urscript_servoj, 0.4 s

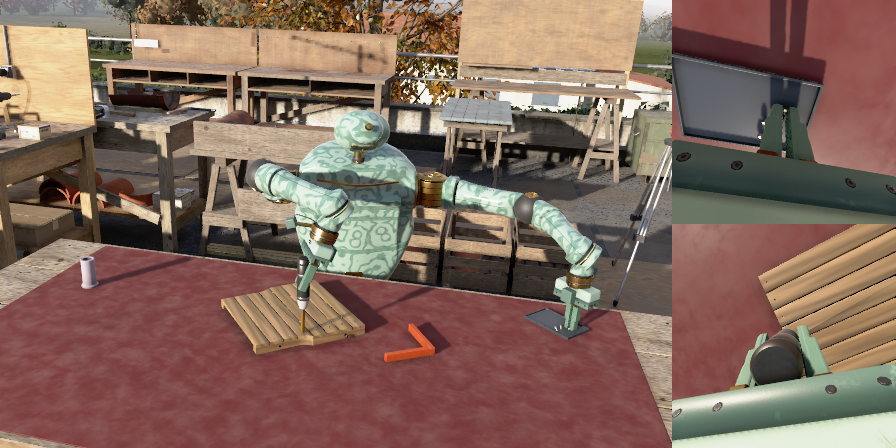R joints 132 11 -114 65 -120 119 -96, 660 -160 166, 9 -37 -92, -97 -23 -1, 32. L joints 108 66 -97 60 124 -101 -34, 571 572 17, -1 0 -100, 86 52 0, 6. Torso joints 148. Base. Camera 2092 -129 826, -94 3 -33, 2 100 3
servoj([2.3079, 0.1961, -1.9924, 1.1264, -2.0892, 2.0736, -1.6818]) # right
rq_move(181) # right
servoj([1.8874, 1.1434, -1.6948, 1.0454, 2.1724, -1.7559, -0.5889]) # left
rq_move(241) # left
set_torso([0.148])
set_base([0.000, 0.000, 0.0000])

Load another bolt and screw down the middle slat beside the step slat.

servoj([2.3027, 0.1984, -1.9897, 1.1248, -2.0858, 2.0707, -1.6820]) # right
rq_move(255) # right
servoj([1.8805, 1.1306, -1.6896, 1.0088, 2.1748, -1.7565, -0.6138]) # left
rq_move(208) # left
set_base([0.000, 0.000, 0.0001])
